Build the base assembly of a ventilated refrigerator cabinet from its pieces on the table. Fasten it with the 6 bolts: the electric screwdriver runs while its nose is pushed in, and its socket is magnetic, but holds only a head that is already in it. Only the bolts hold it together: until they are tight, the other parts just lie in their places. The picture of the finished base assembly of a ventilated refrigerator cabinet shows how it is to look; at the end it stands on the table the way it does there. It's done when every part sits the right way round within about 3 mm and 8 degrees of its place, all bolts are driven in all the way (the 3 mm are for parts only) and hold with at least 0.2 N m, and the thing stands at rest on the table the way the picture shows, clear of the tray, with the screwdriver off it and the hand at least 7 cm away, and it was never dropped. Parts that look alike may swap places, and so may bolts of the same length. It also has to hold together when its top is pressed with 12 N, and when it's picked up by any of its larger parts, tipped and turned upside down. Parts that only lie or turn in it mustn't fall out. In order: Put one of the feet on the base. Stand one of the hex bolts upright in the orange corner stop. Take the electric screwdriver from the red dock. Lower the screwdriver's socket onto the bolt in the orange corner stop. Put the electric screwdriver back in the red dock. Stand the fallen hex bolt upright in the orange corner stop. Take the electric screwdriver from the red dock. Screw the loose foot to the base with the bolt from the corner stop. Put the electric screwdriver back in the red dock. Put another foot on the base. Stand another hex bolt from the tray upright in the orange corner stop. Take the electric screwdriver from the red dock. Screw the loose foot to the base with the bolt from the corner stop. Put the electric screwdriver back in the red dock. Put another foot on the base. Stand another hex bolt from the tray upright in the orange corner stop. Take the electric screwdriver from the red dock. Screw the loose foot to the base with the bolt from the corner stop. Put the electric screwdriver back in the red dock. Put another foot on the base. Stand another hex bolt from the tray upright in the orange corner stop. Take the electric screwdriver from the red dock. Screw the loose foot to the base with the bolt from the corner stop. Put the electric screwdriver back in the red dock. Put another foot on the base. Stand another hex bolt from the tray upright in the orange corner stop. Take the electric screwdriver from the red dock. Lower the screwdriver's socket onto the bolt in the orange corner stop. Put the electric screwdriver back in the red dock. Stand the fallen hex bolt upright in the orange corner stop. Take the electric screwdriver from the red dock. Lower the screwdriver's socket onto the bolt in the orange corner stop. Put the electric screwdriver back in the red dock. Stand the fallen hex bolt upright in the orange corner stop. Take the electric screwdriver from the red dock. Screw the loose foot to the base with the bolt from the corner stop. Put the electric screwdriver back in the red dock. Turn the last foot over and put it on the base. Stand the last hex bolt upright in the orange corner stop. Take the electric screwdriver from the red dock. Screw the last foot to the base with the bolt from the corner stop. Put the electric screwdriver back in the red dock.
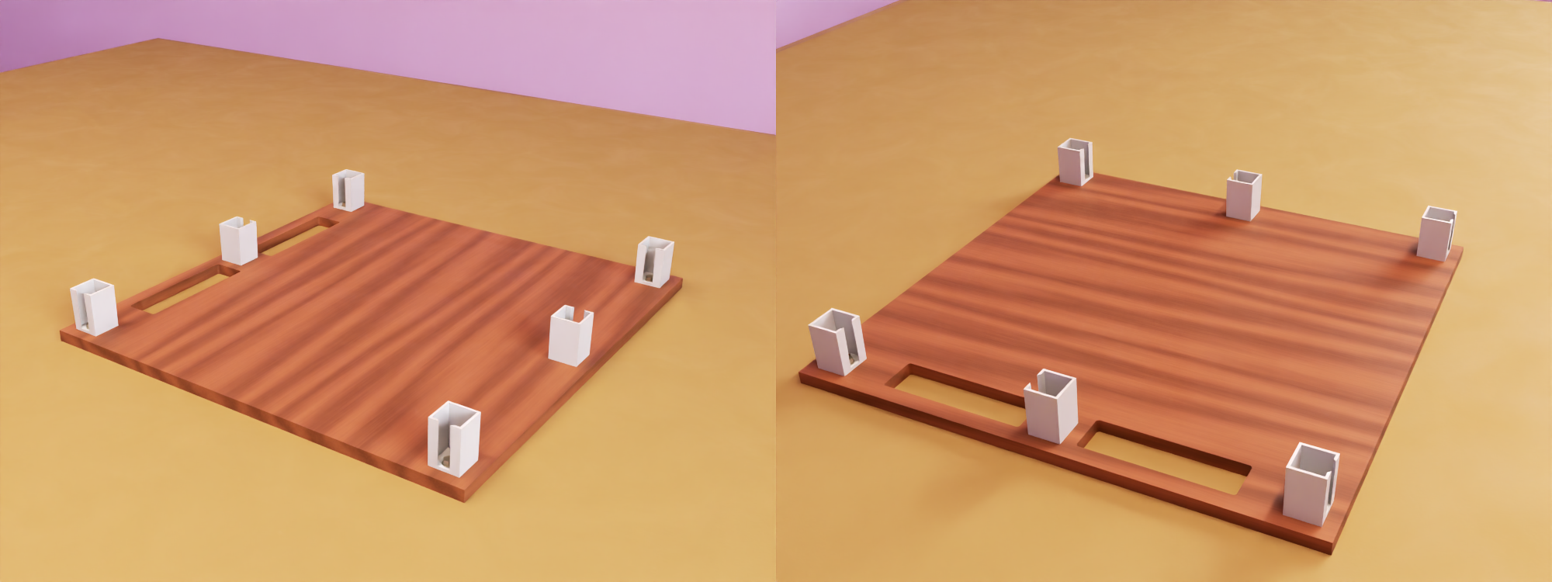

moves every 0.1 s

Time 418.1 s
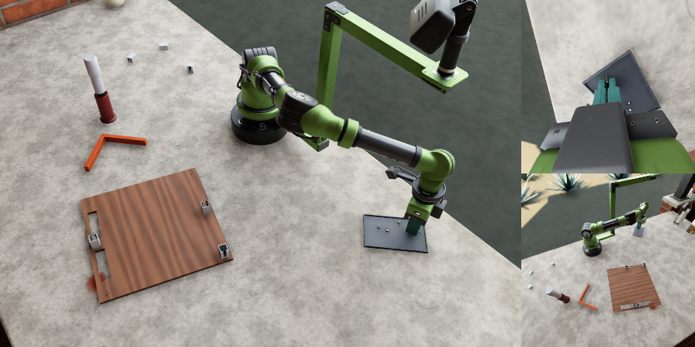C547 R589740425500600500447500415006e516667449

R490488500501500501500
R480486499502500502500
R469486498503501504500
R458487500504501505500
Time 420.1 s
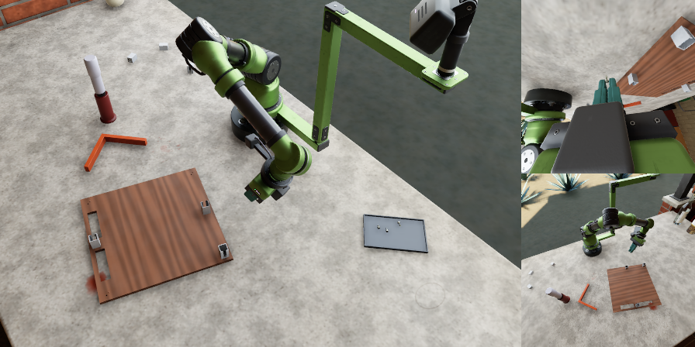C547 R488722439461586533439503421006e465637472

R449497519506502508500
R450497520506501508500e491491517
R450497521506501508500
R451497523506501508500
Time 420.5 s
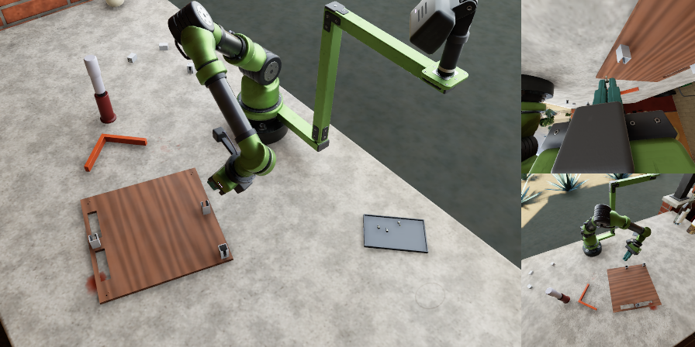C547 R466721448452577542437502423006e461633479

R451498523506501508500e493494514
R452499524506501509500
R453499525506501508500
R454499527506501508500e493498511
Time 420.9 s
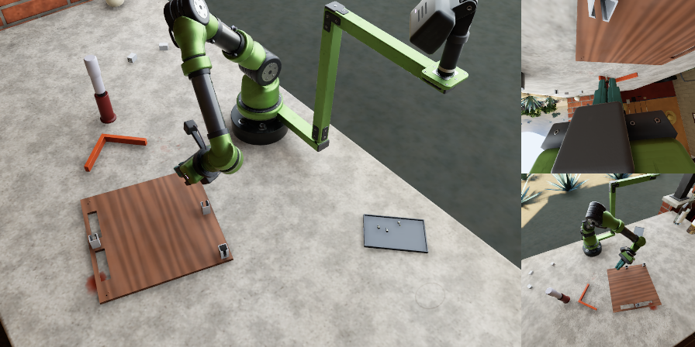C547 R445720458444567549435502424006e459630485

R454500529507502508500
R455501530507502508500
R456502530506501508500
R457503530506501508500e488504508
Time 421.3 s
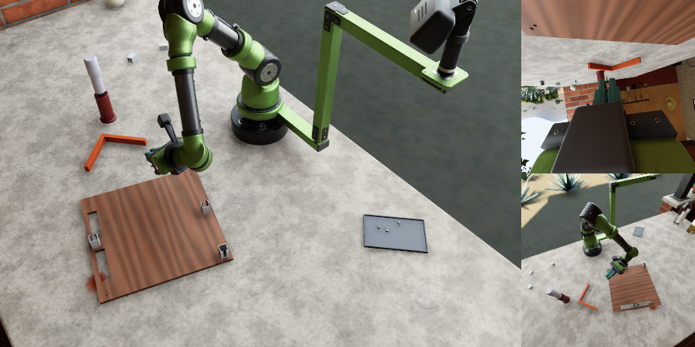C547 R425721471438555557433501426006e455630489

R458503532507501508500
R459504533507501508500
R459505533506501508500
R460505534506501508500e484511506
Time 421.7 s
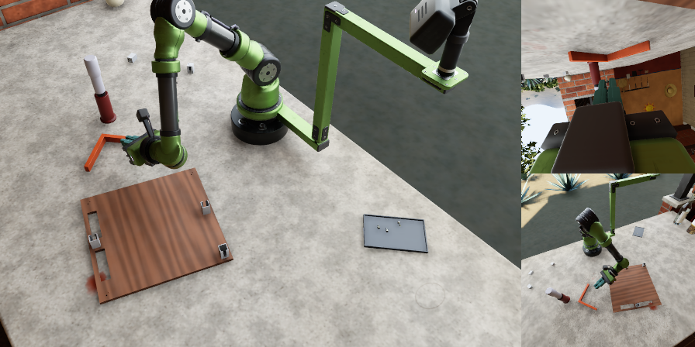C547 R406722486434541563431501428006e450634492

R461505535507501508500
R465507533506501507500
R469509529505501506500
R475511523504501505500
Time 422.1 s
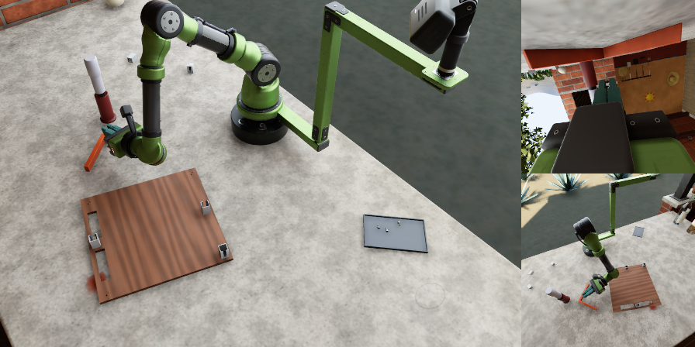C547 R391725500432528568429500429006e443639493

R483513516503500503500e486516501
R491512509502500502500
R497509503
R499505500
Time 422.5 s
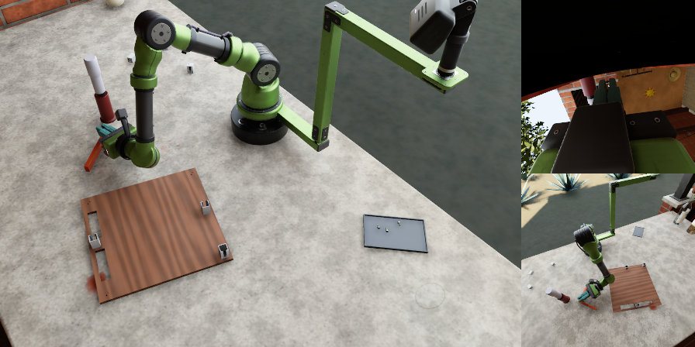C547 R386730505432523569429500430006e438645493

hold
hold
hold
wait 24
R500502500
